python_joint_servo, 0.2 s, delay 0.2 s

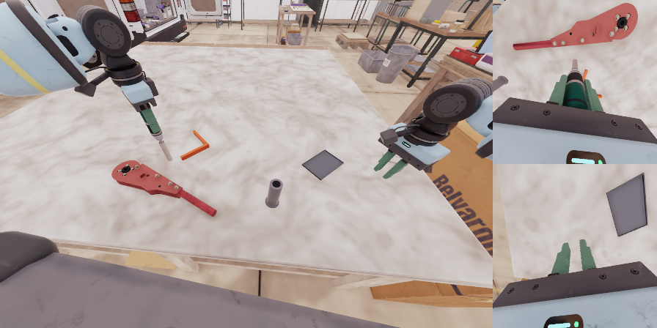R joints 125 52 -96 92 94 -88 98, 553 -319 153, 0 1 -100, 85 53 0, 19. L joints 135 54 -96 92 99 -97 -2, 539 342 236, 0 0 -100, 64 77 0, 30. Torso joints 376. Base. Head 10 49. Camera 202 14 514, 64 11 -76, 17 -98 0
right.servo_j([2.185, 0.902, -1.676, 1.602, 1.640, -1.544, 1.711])
right.gripper.move(0.019)
left.servo_j([2.355, 0.950, -1.667, 1.608, 1.734, -1.688, -0.027])
left.gripper.move(0.030)
torso.move(0.376)
base.move(0.000, 0.000, 0.000)
head.move(0.174, 0.857)

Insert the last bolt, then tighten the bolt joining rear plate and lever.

right.servo_j([2.174, 0.901, -1.682, 1.599, 1.636, -1.535, 1.709])
left.servo_j([2.320, 1.072, -1.674, 1.536, 1.678, -1.688, -0.046])
left.gripper.move(0.000)
torso.move(0.380)
